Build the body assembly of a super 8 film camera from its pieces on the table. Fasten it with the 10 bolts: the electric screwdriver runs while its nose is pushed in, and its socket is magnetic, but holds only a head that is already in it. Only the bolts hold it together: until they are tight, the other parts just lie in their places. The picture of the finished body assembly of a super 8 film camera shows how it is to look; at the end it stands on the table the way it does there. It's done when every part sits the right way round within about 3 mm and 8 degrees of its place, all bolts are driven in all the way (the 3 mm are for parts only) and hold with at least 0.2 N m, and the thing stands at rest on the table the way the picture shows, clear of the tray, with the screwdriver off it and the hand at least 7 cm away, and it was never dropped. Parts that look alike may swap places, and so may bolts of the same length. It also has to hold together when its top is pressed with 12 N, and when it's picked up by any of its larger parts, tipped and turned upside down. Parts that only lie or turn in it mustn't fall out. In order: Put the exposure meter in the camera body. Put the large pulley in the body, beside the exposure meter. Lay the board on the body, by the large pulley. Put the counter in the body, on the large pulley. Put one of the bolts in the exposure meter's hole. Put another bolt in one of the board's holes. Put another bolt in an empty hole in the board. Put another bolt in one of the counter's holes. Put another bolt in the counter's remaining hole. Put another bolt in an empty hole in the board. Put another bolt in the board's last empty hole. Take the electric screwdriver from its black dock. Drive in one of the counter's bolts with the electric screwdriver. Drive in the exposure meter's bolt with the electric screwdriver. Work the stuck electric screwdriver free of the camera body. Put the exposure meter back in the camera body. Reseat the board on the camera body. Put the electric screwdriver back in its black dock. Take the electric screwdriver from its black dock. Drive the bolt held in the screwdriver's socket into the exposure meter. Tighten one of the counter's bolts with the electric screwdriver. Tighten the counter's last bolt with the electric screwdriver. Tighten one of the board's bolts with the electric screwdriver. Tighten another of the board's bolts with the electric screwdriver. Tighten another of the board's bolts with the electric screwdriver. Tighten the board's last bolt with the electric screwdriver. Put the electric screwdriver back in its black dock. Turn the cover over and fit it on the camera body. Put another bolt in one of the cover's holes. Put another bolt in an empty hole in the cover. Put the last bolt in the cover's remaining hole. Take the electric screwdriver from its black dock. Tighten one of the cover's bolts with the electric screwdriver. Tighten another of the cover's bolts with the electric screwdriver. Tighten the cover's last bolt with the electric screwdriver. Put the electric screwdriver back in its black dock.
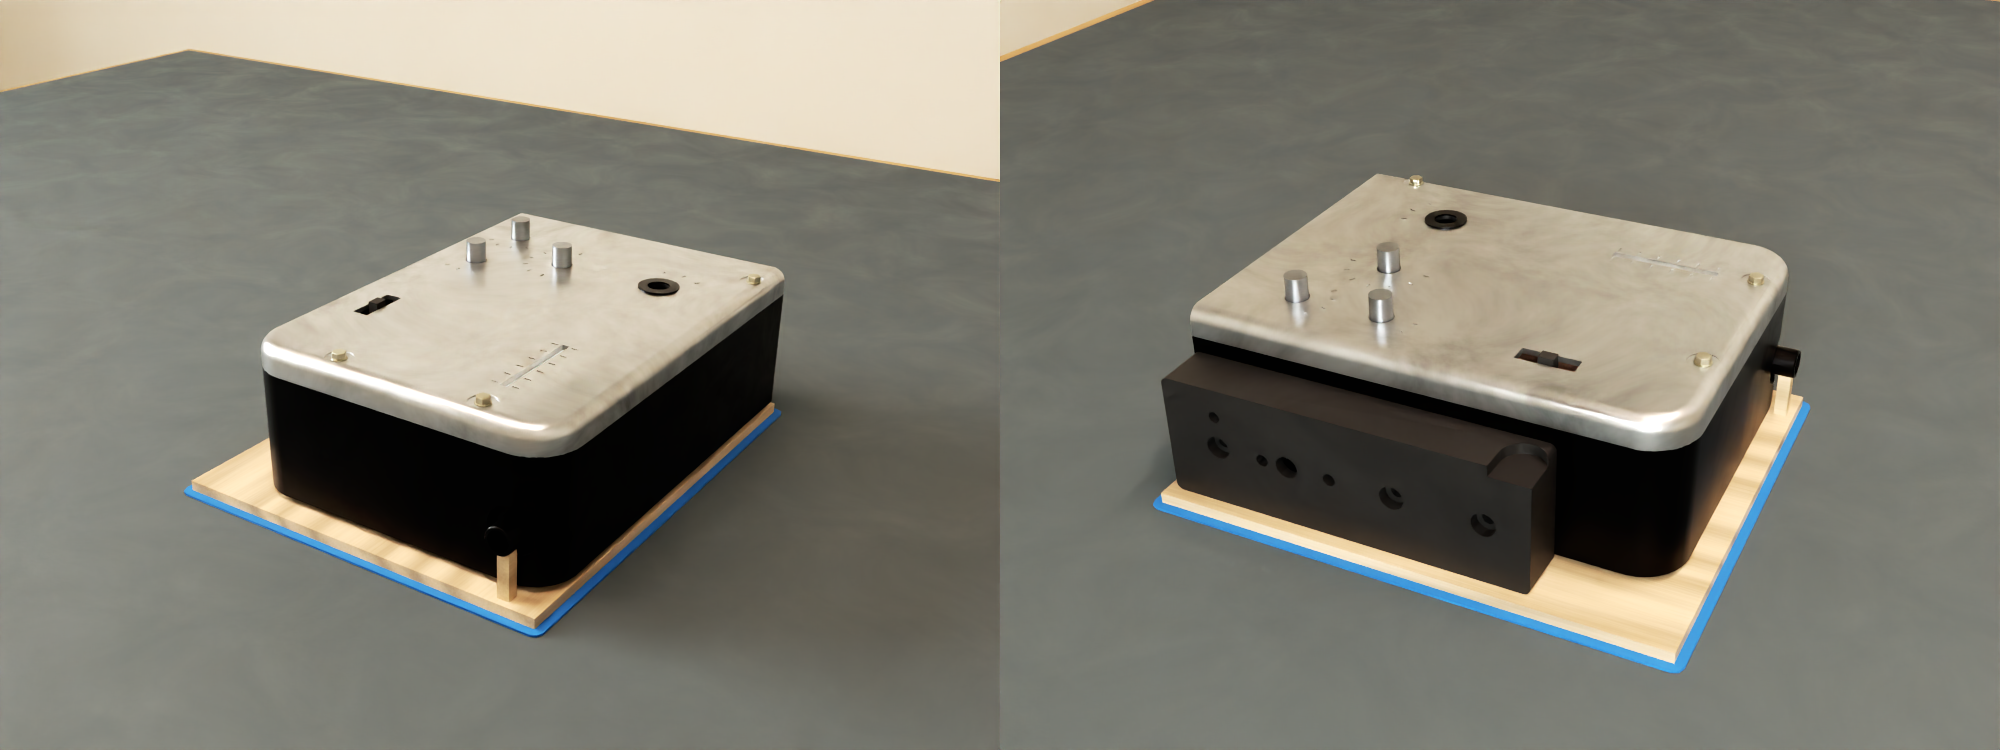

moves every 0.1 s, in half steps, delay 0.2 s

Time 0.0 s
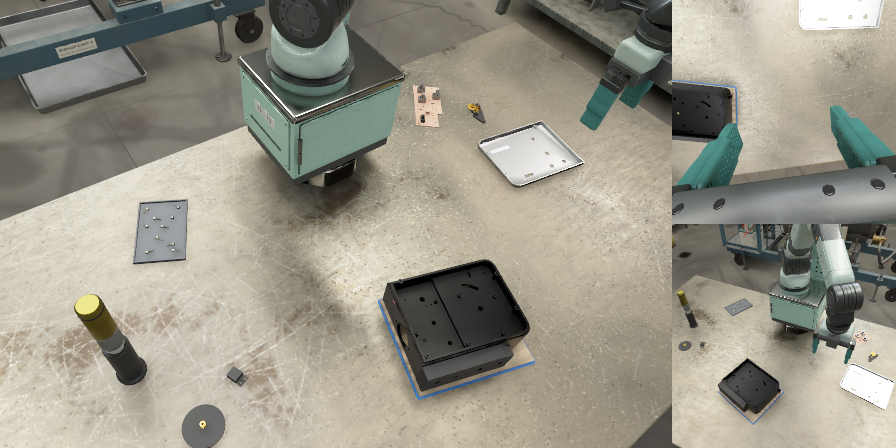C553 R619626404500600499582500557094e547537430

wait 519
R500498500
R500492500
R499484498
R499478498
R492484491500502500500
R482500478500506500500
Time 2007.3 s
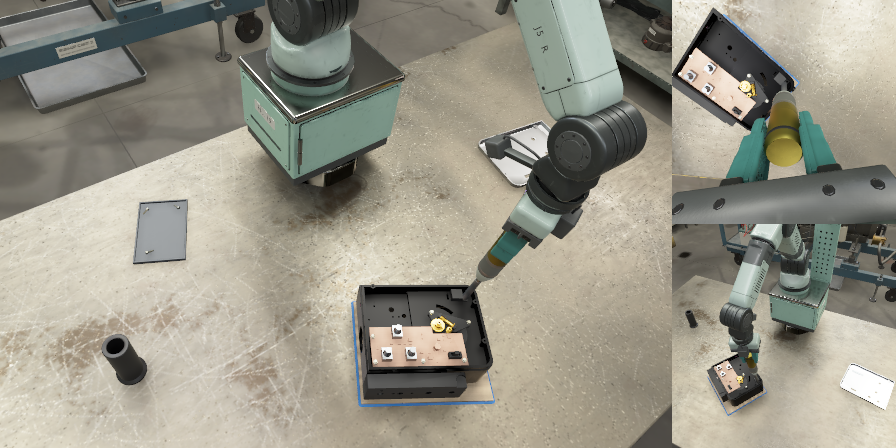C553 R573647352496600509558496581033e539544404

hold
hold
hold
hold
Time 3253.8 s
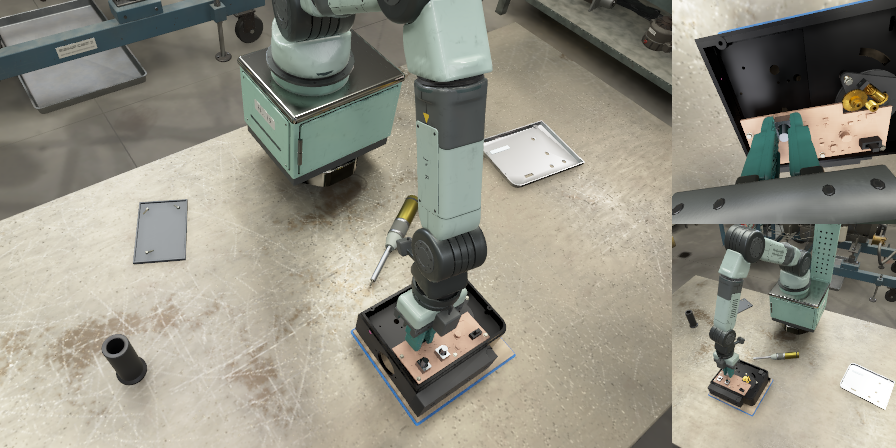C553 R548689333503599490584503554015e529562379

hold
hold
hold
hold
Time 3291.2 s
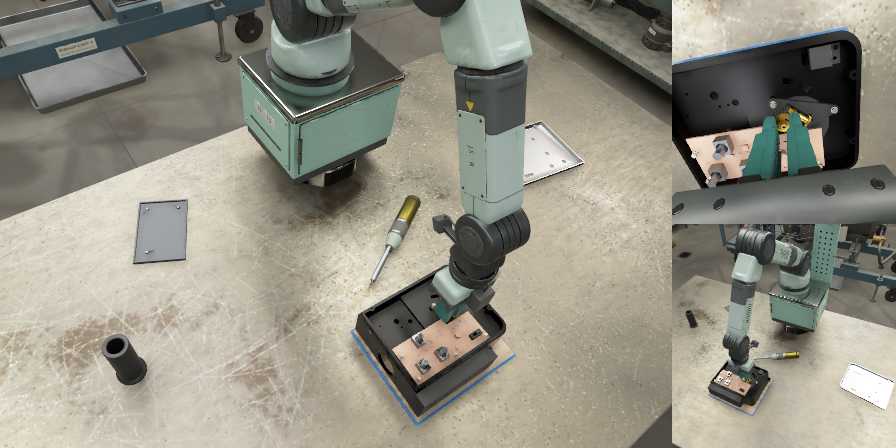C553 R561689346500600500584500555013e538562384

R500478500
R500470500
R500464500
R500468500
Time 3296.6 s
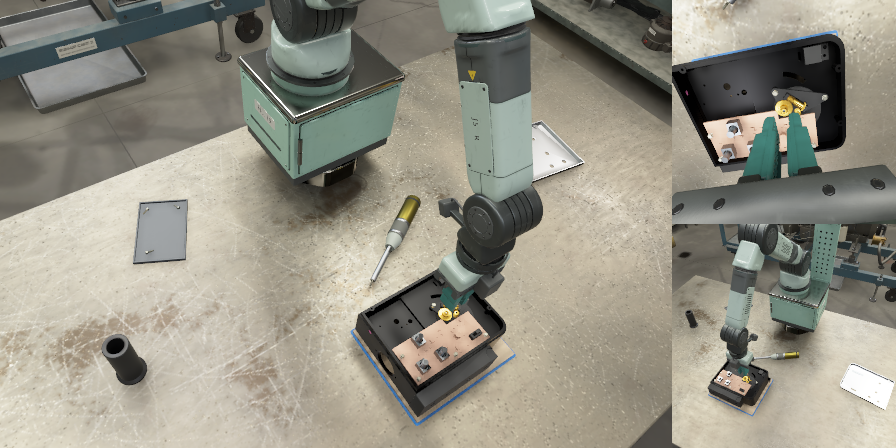C553 R561679346500600500584500555013e536555388

hold
hold
hold
hold
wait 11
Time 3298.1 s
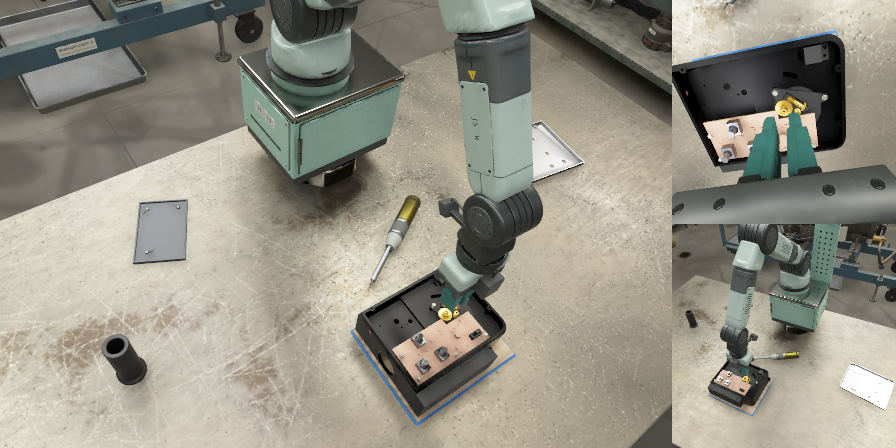C553 R561679346500600500584500555013e536555388

hold
hold
hold
hold
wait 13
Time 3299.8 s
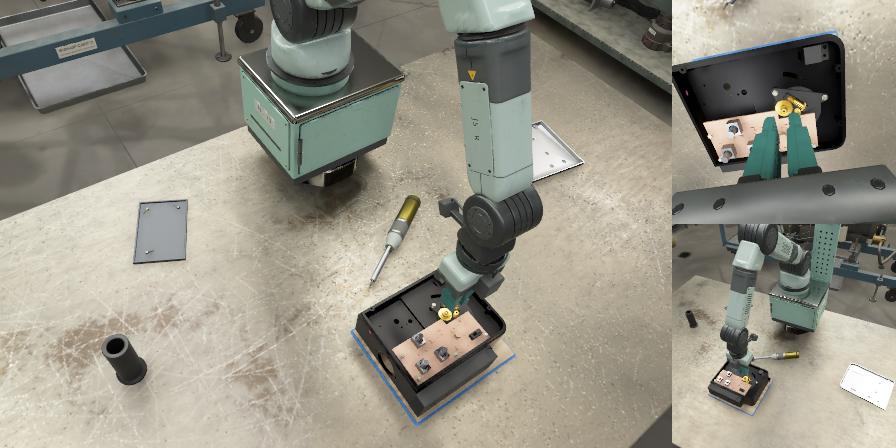C553 R561679346500600500584500555013e536555388

hold
hold
hold
hold
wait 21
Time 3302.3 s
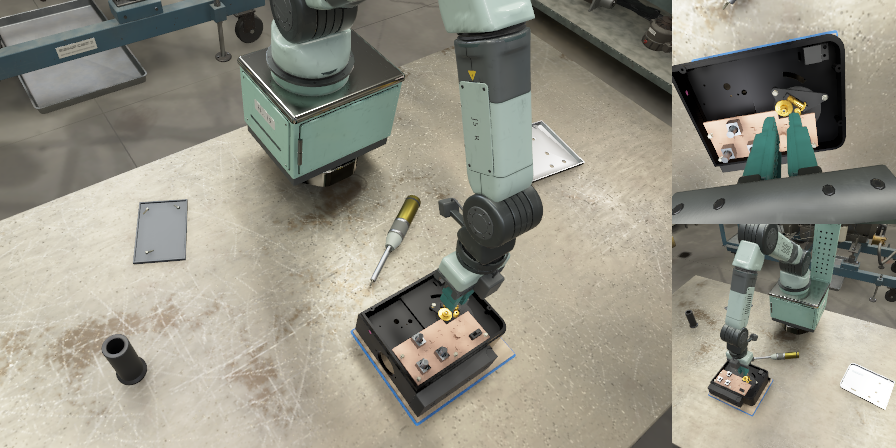C553 R561679346500600500584500555013e536555388

hold
hold
hold
hold
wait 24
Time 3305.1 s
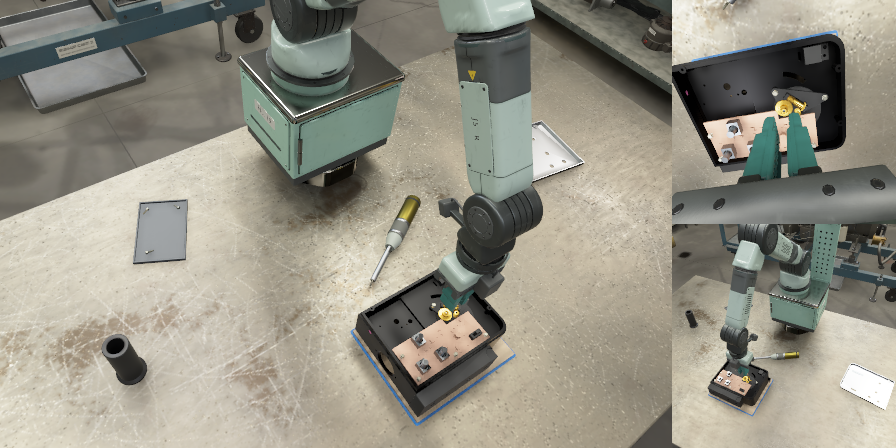C553 R561679346500600500584500555013e536555388

hold
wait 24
R500498500
R500494500
R500486500
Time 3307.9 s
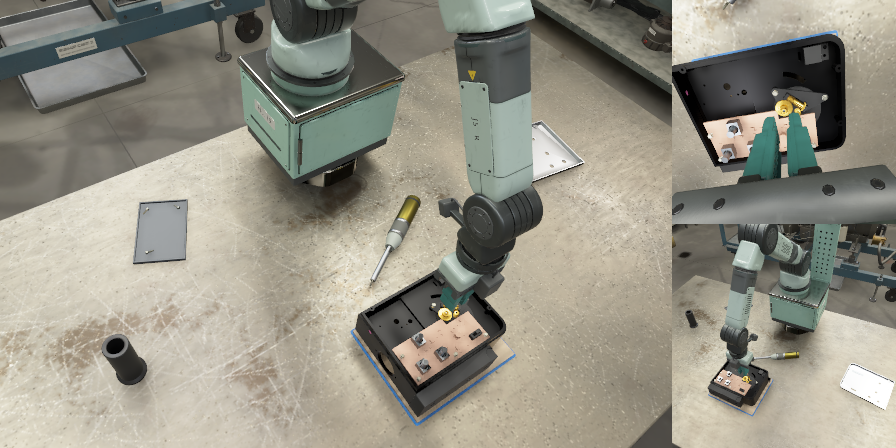C553 R561679346500600500584500555013e536555388

R498474501
R500470507498502501500
R498480520497508502500
R499490536495518503509
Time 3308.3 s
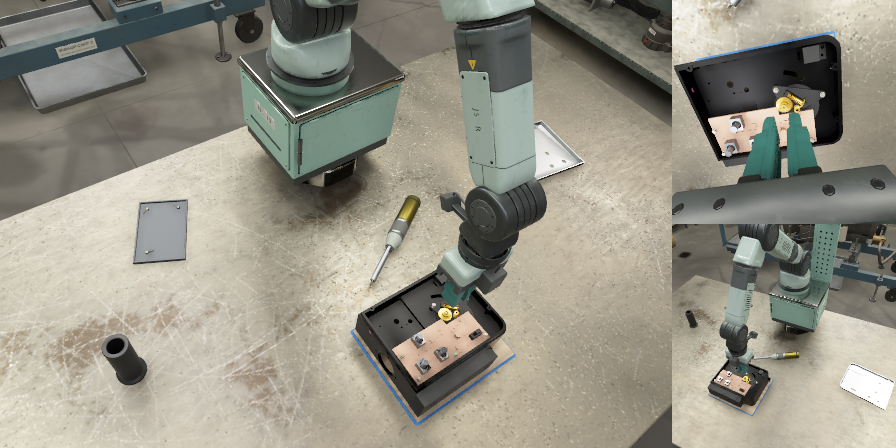C553 R561675346500600500584500554013e535553390

R495500557493530504500
R493506575490538506517
R489510585485542507500
R488514590484544505509
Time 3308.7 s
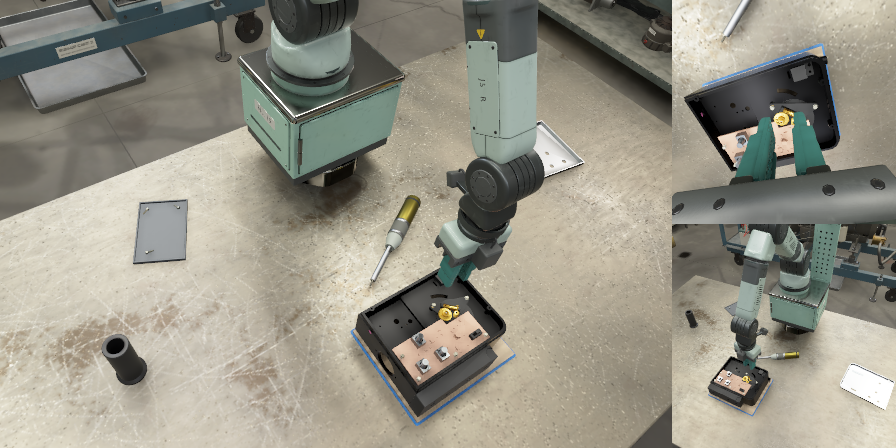C553 R560673356497600496592505540029e538548397

R485520594483546503500
R483526590482546502508
R480530590481546500500
R479532588480544498509
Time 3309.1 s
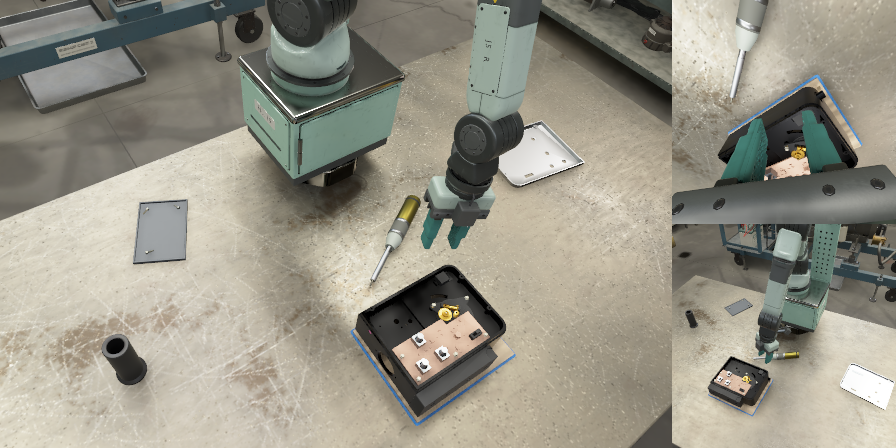C553 R557677375491599486599510507046e549545413

R478532586479542497500
R477532580481540495500
R478530568482534494500
R481526549487526494500
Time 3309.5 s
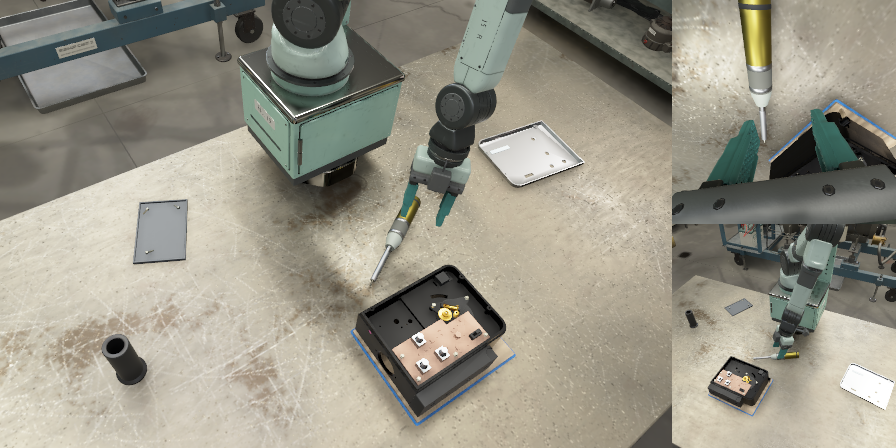C553 R553684394487596475596506473056e562549431

R488520531492514495500
R495518515497506499500
R499518506
R500518500500500500500
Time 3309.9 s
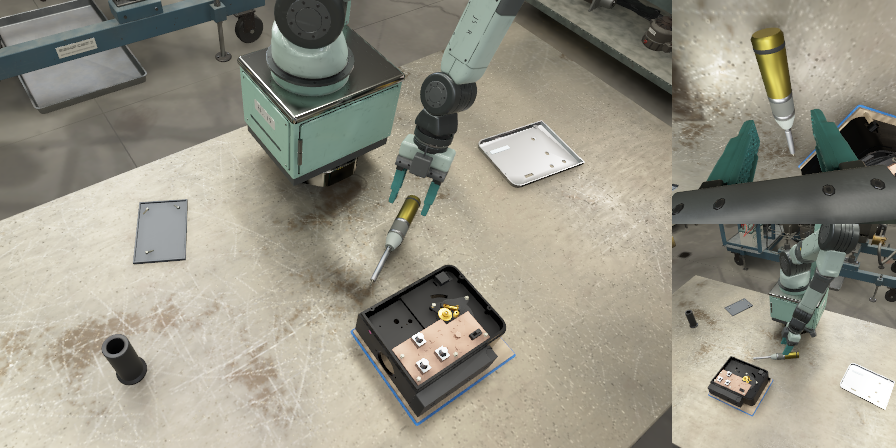C553 R549689403486594469591500458056e569554440

R502512499
R500506500
R500502500
hold
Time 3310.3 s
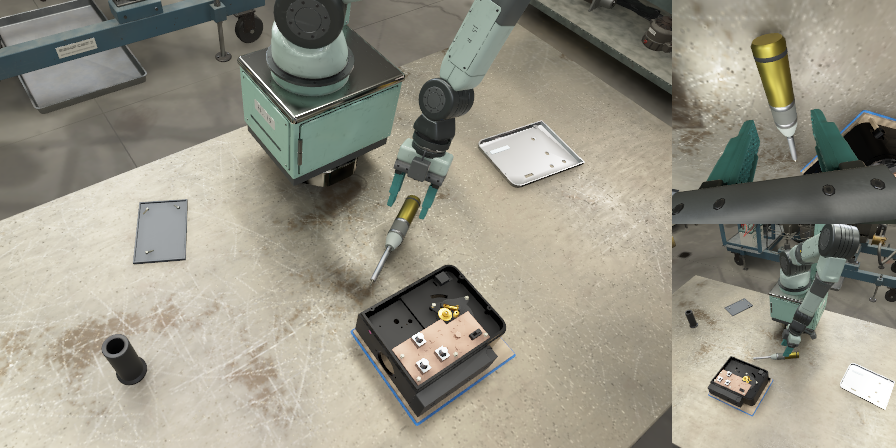C553 R549692404485594469590500457056e572558438

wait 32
R500502500
R500504500
R500510500
R500524500
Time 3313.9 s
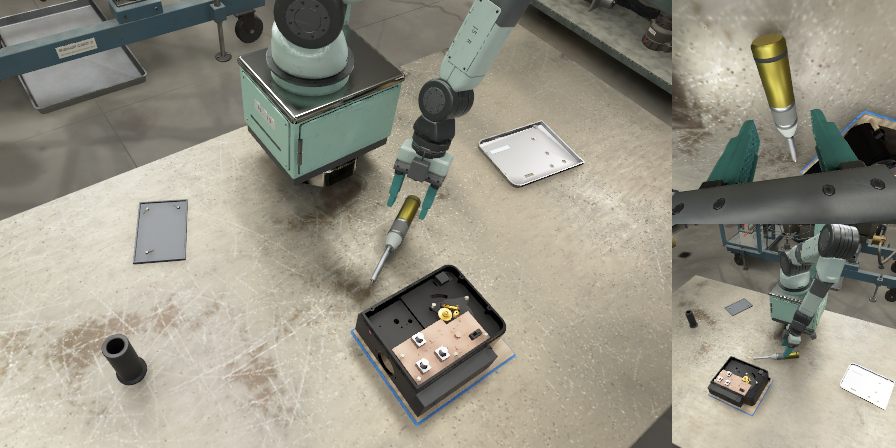C553 R549692404485594469590500457056e572558438

R500536500
R498546501
R498546501
R501536502
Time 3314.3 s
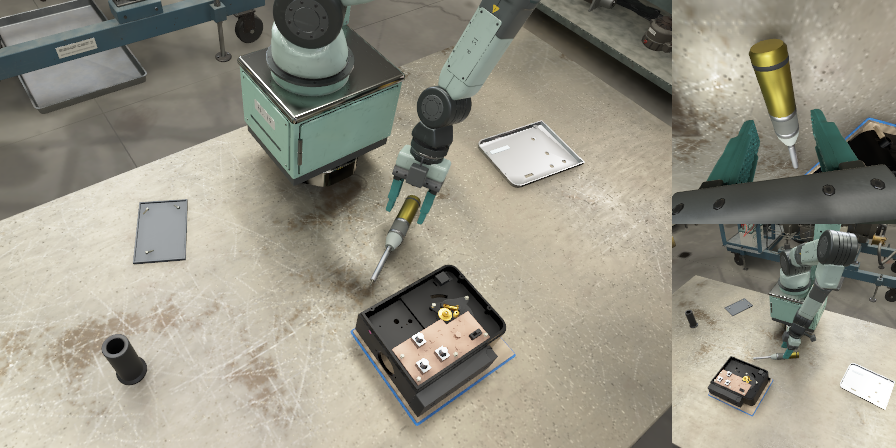C553 R549698404485594469590500457056e576566434

R501524502
R500514500
R500506500500502500460
R500502500500502500460
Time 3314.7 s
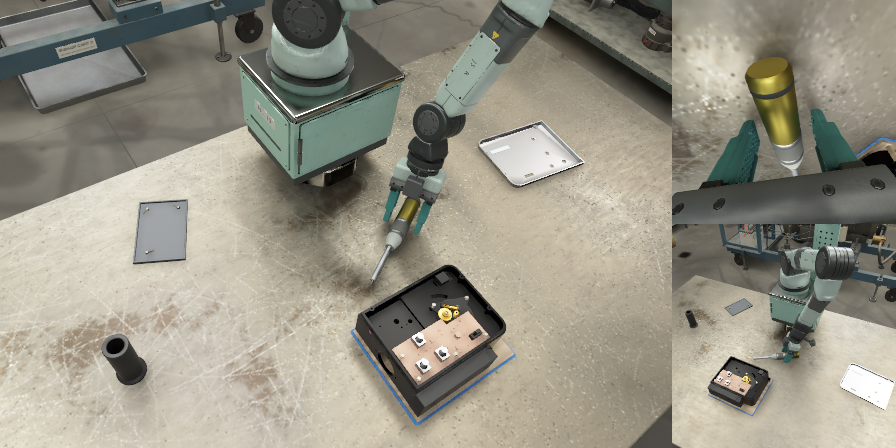C553 R549705404485594469590500457056e579572431

R500500500500500500460
R500500500500500500463
hold
hold
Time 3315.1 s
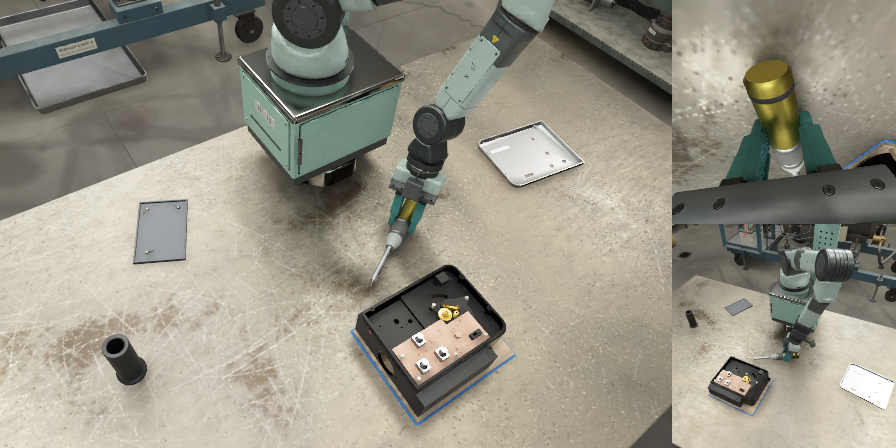C553 R549706404485594469590500457033e579572431

hold
hold
hold
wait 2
Re489494471
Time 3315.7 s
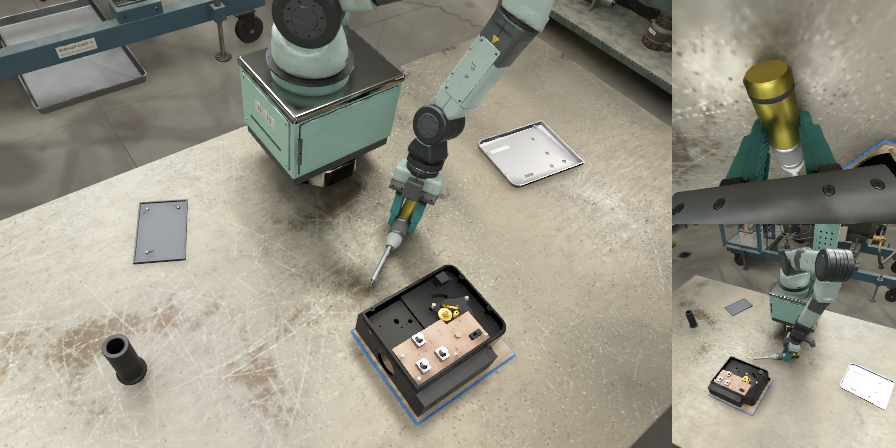C553 R549706404485594469590500456033e579572431

hold
hold
hold
hold
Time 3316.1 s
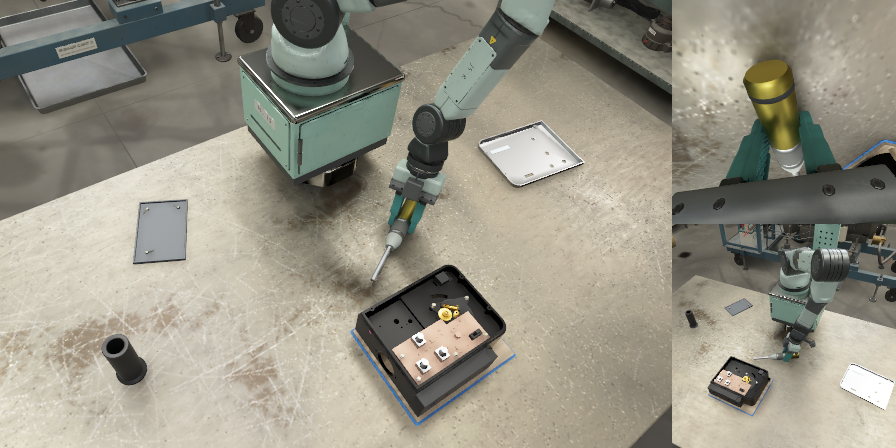C553 R549706404485594469590500456033e578572427

hold
hold
hold
hold
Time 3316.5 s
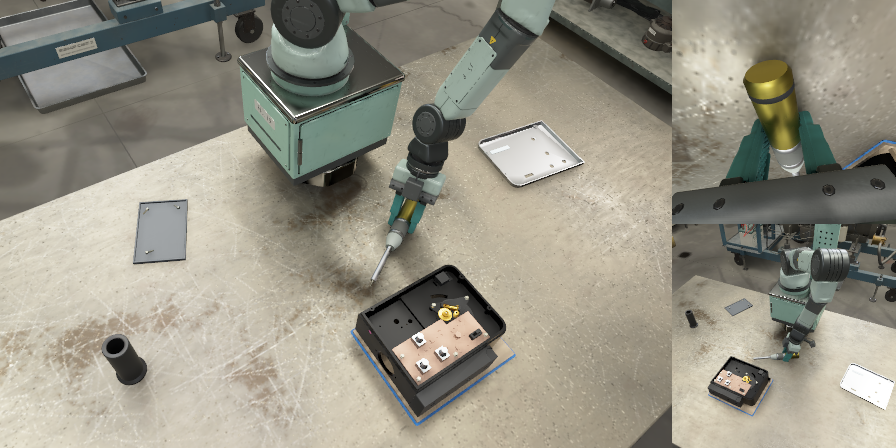C553 R549706404485594469590500456033e578572427

hold
hold
hold
hold
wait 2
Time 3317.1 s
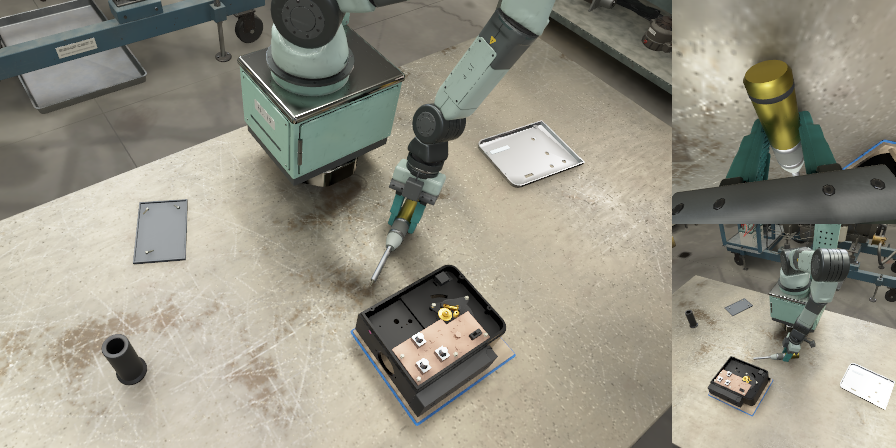C553 R549706404485594469590500456033e578572427

hold
hold
hold
hold
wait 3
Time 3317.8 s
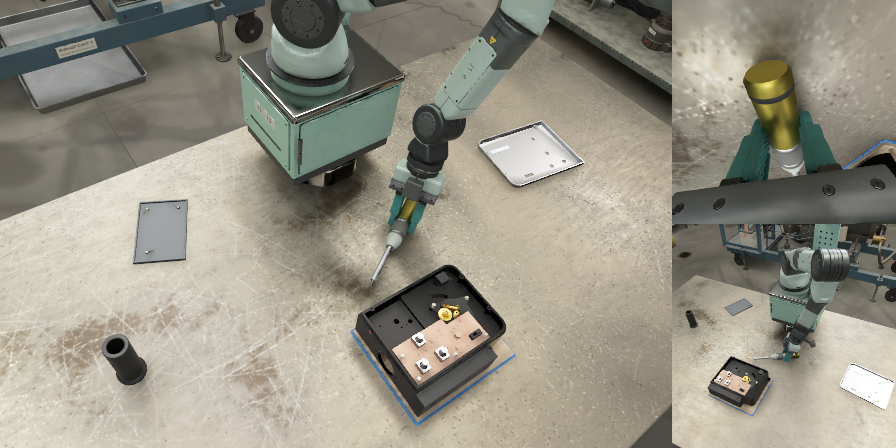C553 R549706404485594469590500456033e578572427

hold
hold
hold
hold
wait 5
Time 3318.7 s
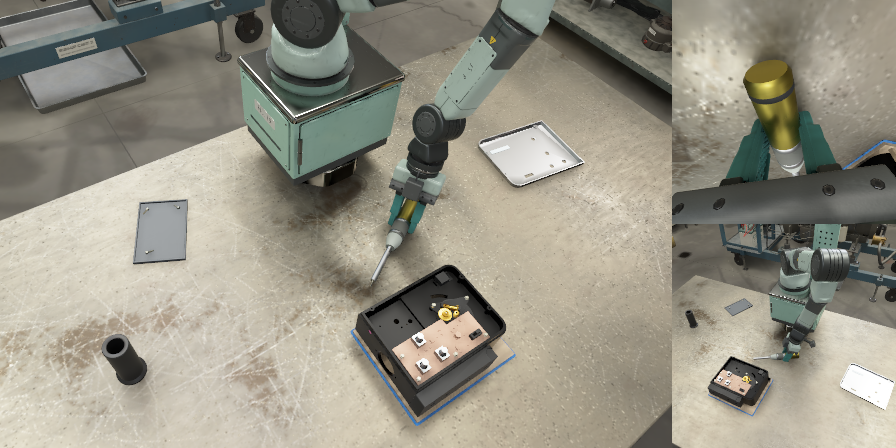C553 R549706404485594469590500456033e578572427

hold
hold
hold
hold
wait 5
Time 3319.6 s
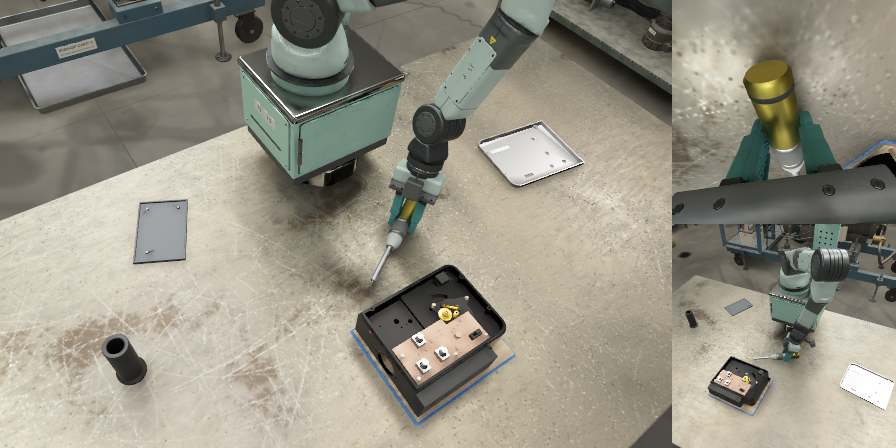C553 R549706404485594469590500456033e578572427

hold
R499498498
R497496499
R500490500
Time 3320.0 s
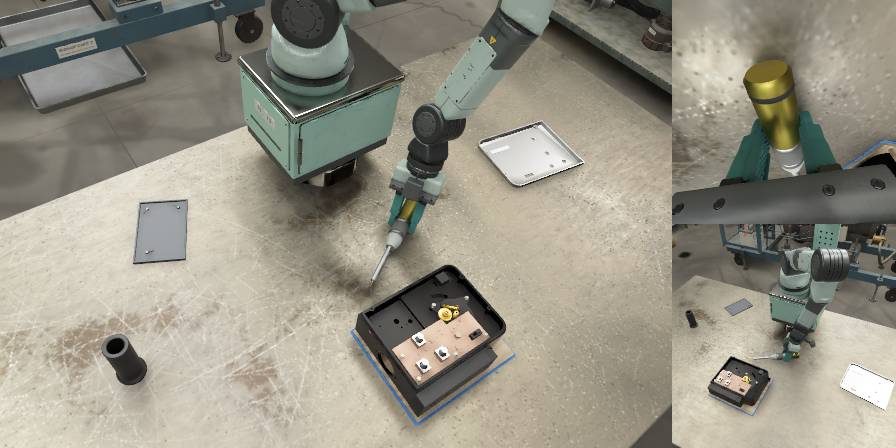C553 R549706404485594469590500456033e578572427

R501474502
R500458500
R500448500
R500444500
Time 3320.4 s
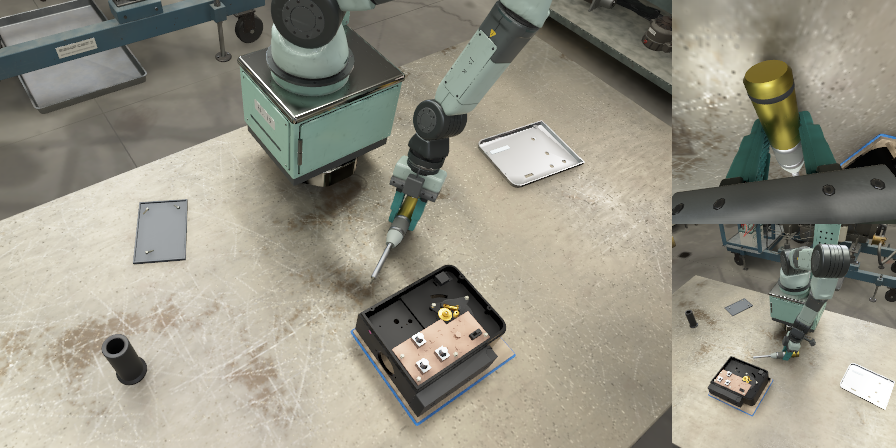C553 R549702404485594469590500456033e577569428

R502442499
R501444497
R500442488504504500500
R497438476512510500500
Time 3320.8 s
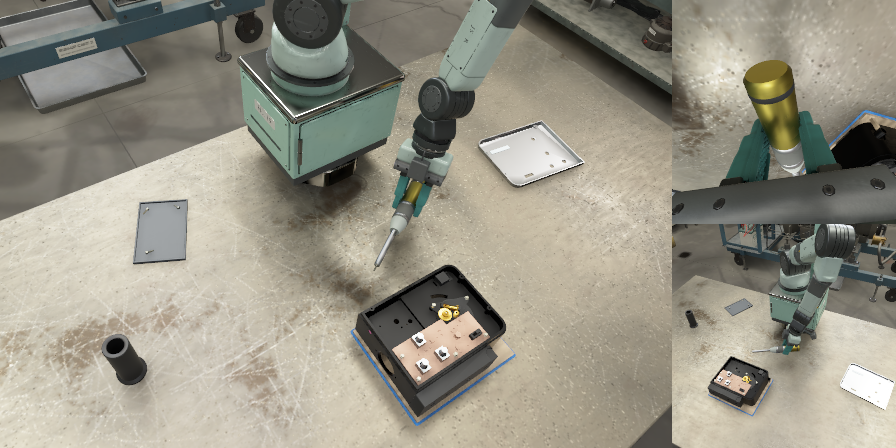C553 R549691404485594469590500456033e571557435

R493444458516516499500
R490448443520522497500
R485462434520524495500
R482472429522526493500
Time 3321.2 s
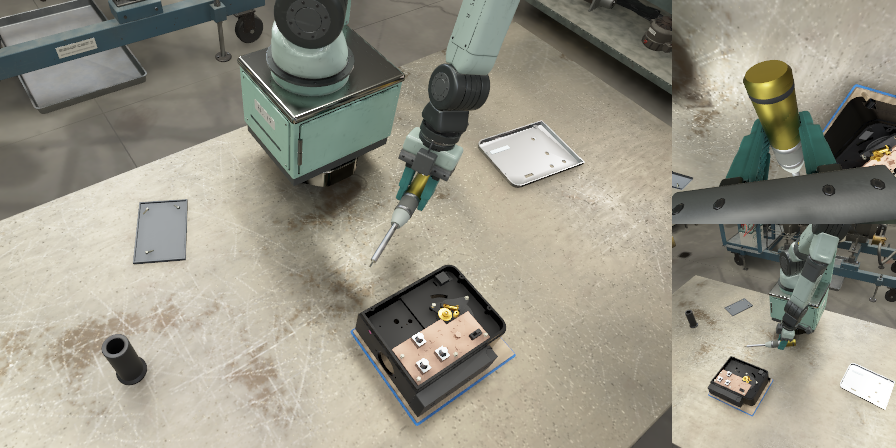C553 R548677395484597483584505447033e559544436

R477480432522526493500
R474480431521526492500
R471480434520524490500
R468480433519526488500
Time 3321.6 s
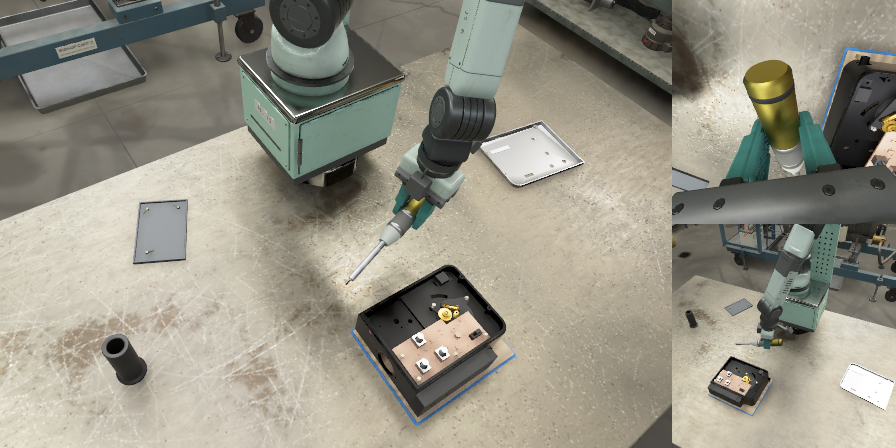C553 R543672381488599502573510432033e551543420

R464480435517526489500
R460480435514524489500
R458480436513524487500
R455480439515526486500
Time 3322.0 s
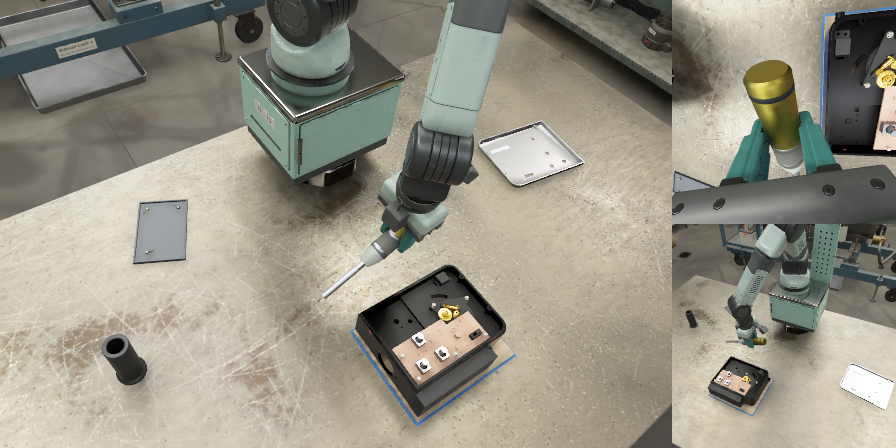C553 R536668368497599516562514423033e545545409

R450480442515526486500
R449478445512526485500
R447478446509526485500
R445476445508526483500
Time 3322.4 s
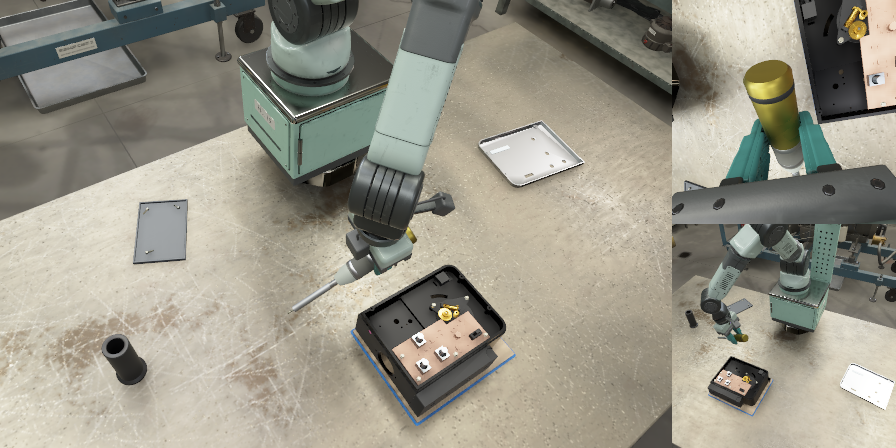C553 R526664355511596526548518414033e536548396

R441476447508526483500
R438478449506526482500
R434478451506526482500
R435478456505526481500
